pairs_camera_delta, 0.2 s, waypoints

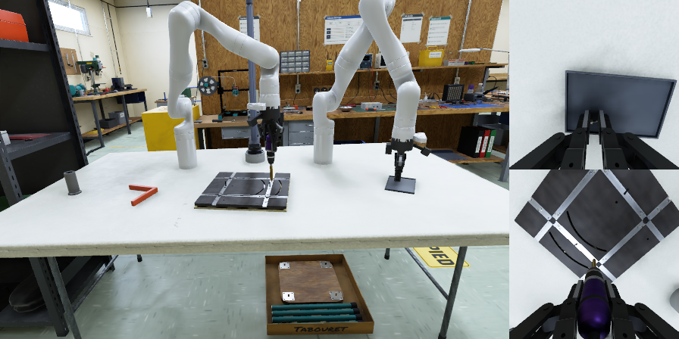R 61 -93 1067, 4 95 32, -58 -24 78, 31. L 555 19 1089, 4 94 33, -43 31 -85, 12. Camera 430, -4 -94 -33

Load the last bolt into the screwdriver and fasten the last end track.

R: position x=-2 y=+5 z=+2 rotation rx=+0.2 ry=-0.2 rz=+0.4 grip=-10 | L: position x=+0 y=+1 z=+0 grip=+15
